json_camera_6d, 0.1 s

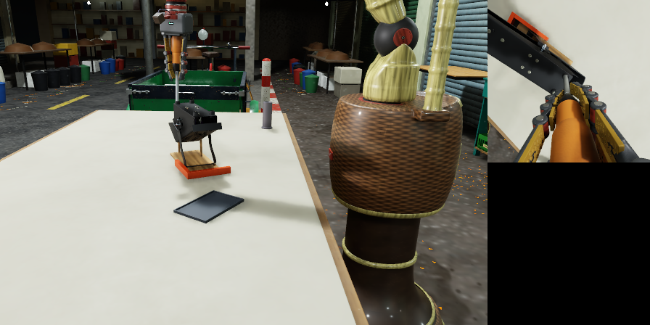R -209 -281 1262, -4 93 36, -89 -19 41, 25. Base. Camera 400, 1 -95 -31
{"arm": {"position": [-0.209, -0.281, 1.262], "rotation": [-0.454, 0.303, -0.838, -0.890, -0.194, 0.413], "gripper": 0.025}, "base": [0.000, 0.000, 0.000]}

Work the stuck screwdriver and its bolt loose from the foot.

{"arm": {"position": [-0.209, -0.281, 1.264], "rotation": [-0.453, 0.293, -0.842, -0.891, -0.181, 0.416], "gripper": 0.006}, "base": [0.000, 0.000, 0.000]}
